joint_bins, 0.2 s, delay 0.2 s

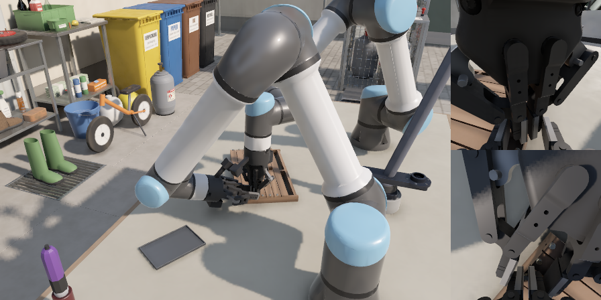R joints 49 29 101 131 90 -15, 359 132 812, 2 2 -100, 90 -44 1, 5. L joints -2 29 115 79 52 17, 374 146 808, -70 -63 -34, -67 74 1, 35. Camera 72 1046 1454, 34 -82 -47, -93 -38 -2

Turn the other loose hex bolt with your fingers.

128 128 128 128 128 128 0 128 128 128 128 128 128 0
